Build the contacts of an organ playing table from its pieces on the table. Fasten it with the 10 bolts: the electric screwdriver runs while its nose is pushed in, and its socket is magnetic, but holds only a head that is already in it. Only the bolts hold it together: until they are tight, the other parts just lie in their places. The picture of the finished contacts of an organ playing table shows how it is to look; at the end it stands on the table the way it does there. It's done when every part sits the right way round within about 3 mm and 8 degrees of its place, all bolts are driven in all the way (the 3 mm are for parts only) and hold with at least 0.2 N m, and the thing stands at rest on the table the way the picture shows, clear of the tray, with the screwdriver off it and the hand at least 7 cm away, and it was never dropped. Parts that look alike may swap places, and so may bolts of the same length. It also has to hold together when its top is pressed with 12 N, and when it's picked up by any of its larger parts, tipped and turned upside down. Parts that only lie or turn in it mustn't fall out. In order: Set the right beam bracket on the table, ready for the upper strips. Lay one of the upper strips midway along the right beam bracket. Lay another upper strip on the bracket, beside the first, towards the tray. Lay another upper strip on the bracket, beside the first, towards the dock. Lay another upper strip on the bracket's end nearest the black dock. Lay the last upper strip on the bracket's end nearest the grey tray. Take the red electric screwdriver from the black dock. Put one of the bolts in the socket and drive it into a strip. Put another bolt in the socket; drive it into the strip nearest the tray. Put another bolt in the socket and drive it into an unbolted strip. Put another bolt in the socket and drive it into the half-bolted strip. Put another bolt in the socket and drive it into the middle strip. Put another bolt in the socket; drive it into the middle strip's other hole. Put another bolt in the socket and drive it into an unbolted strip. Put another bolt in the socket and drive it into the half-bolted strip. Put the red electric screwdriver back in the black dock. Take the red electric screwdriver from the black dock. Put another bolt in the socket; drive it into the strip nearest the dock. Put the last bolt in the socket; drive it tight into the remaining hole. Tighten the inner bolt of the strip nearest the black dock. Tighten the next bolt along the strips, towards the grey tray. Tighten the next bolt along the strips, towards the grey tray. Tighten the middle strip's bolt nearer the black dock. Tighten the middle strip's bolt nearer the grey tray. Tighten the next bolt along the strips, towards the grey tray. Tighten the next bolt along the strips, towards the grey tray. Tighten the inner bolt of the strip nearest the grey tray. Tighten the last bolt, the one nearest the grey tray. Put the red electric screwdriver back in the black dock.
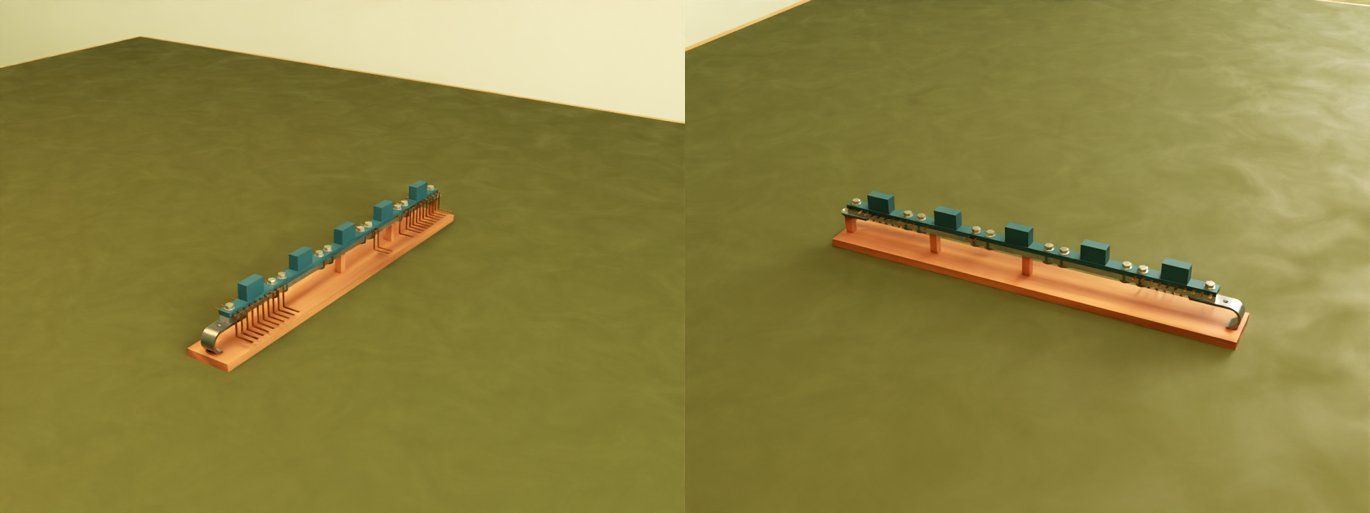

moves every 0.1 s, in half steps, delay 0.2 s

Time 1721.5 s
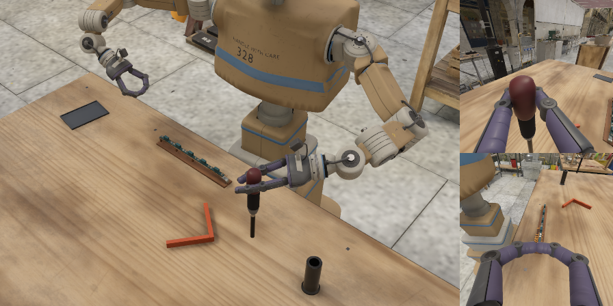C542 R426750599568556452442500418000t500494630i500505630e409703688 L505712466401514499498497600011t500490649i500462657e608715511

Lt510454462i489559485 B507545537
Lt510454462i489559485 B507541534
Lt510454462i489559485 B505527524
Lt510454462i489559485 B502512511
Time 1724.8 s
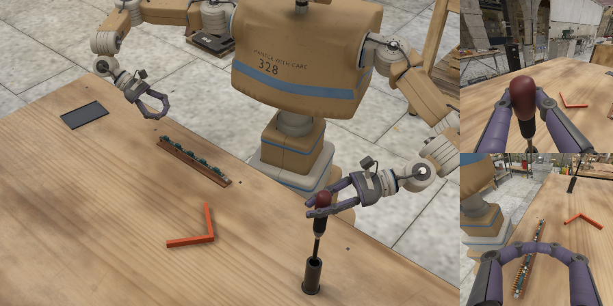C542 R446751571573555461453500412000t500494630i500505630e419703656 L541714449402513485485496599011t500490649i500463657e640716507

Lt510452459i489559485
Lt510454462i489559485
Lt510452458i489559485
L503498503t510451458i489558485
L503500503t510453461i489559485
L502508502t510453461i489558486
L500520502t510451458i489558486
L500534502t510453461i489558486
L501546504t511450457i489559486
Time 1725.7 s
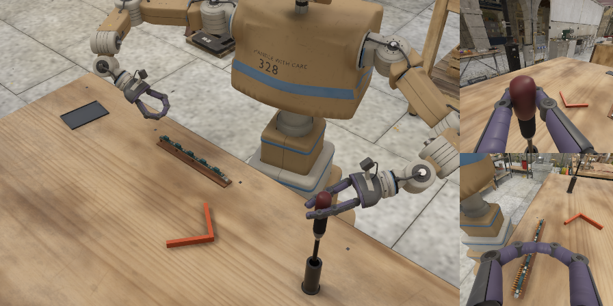C542 R446751571573555461453500412000t500494630i500505630e419703656 L542716449402513485485496599011t500491650i500463657e640717507

L501552504t510452459i489559486
L500556502t510452458i489560485
L502556502t510453461i489560485
L503554503t510452459i489560485
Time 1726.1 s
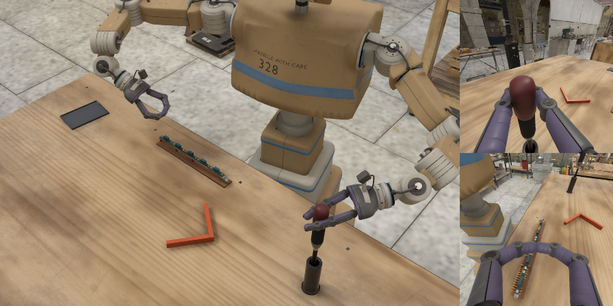C542 R446751571573555461453500412000t500494630i500505630e419703656 L541726449402513485485496599012t500491649i500462657e640721509

L503544503t510452458i489560485
L500528502t510454462i489559485
L500516502t510452459i489559485
Lt510451458i489559485
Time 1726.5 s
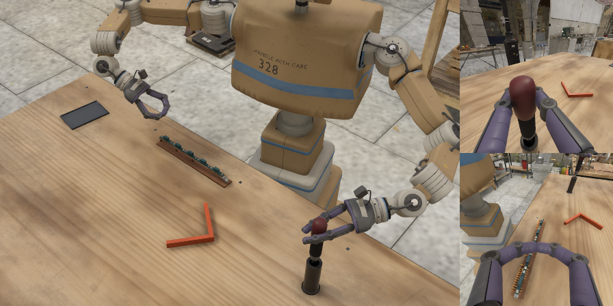C542 R446751571573556461453500412000t500494630i500505630e419703656 L541737449402513485485496599011t500490649i500463657e639726510

Lt511451457i489559485
Lt510452460i489559485
Lt511450457i489559485
Lt510452459i489559485
Lt510453461i489559485
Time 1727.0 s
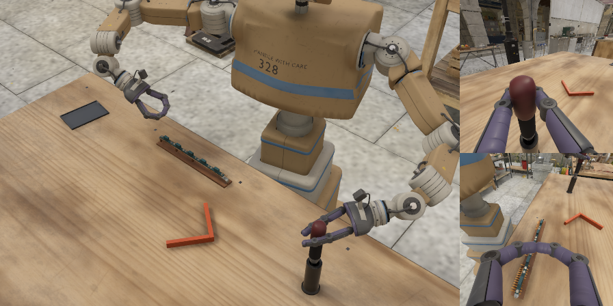C542 R446751571573555461453500412000t500494630i500505630e419703656 L541739449402513485485496599011t500491650i500463657e639727510

Lt511450457i489559485
Lt510452460i489559485
L503498503t510452458i489559485
L503502503t510453461i489559485
L503506503t510451458i489559485
L500506502t511451458i489559485
L500506502t510454461i489559485
L500506502t510452459i489559485
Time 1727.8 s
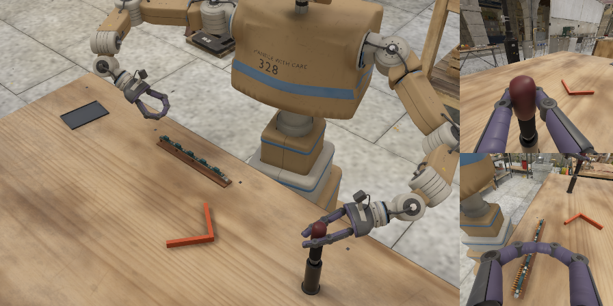C542 R446751571573555461453500412000t500494630i500505630e419703656 L541740449402513485485496599011t500491649i500463657e639728511

L503506503t510453462i489559485
L503506503t510454462i489559485
L502506502t510454462i489559485
L500504502t511451458i489558485
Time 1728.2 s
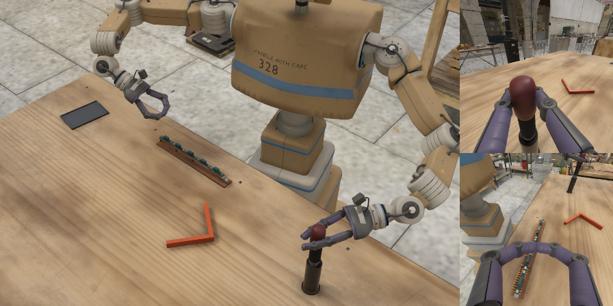C542 R446751571573555461453500412000t500494630i500505630e419703656 L541742449402513485485496599011t500491650i500463657e639728511

L500502502t510452459i489558485
Lt511451458i489558485
L502496502t511451458i489558486
Lt510453461i489557486
Lt510451458i489557486
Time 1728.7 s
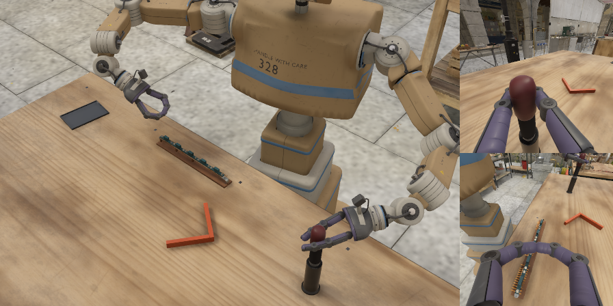C542 R446751571573555461453500412000t500494630i500505630e419703656 L541743449402513485485497599010t500491649i500464657e638729511

Lt510454462i489559486
Lt510452459i489559486
Lt511451458i489559486
Lt511451458i489559486
Lt510453461i489560485
Lt511451458i489560485
L501498504t500476486i500523499
Lt500488494i500520499
Lt500514505i500502500
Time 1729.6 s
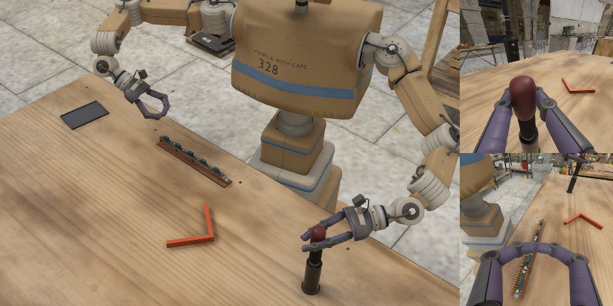C542 R446751571573555461453500412000t500494630i500505630e419703656 L541743449402514485485496599011t500491650i500463657e638729511

Lt500548507i500487497
Lt500576497i500472492
Lt500567491i500466490
Li500477493
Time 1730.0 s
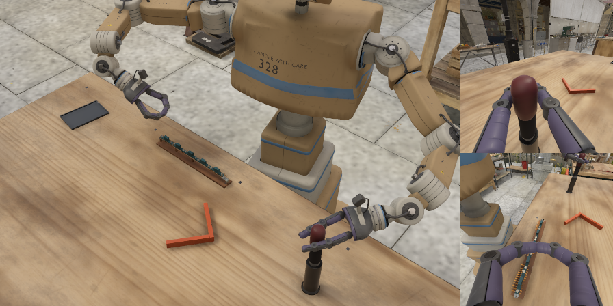C542 R446751571573555461453500412000t500494630i500505630e419703656 L541743449402514485485496599031t500507655i500460657e638729511

Li500487495
hold
hold
hold
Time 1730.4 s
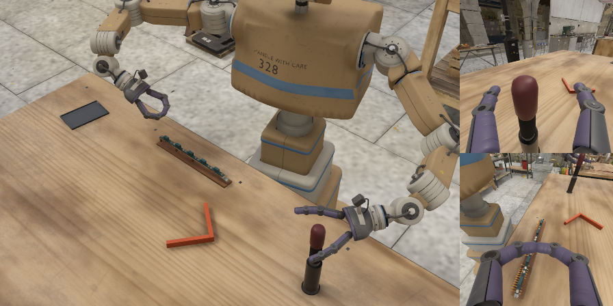C542 R446751571573555461453500412000t500494630i500505630e419703656 L541743449402514485485496599126t500573646i500428648e638729511

hold
L502496502
L509496504
L519494504
L536490507
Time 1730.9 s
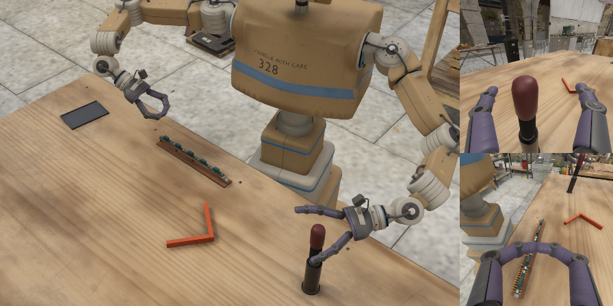C542 R446751571573555461453500412000t500494630i500505630e419703656 L541743449402514485485496599126t500574646i500426647e638729511

L553488509
L564476511
L566468511
L555464509
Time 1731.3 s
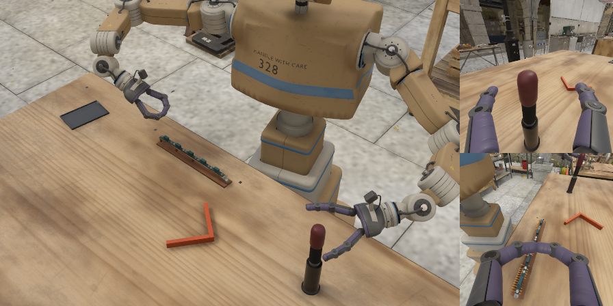C542 R446751571573555461453500412000t500494630i500505630e419703656 L550741451402514485484496599126t500574646i500426647e644728513

L539470508
L519480504
hold
hold
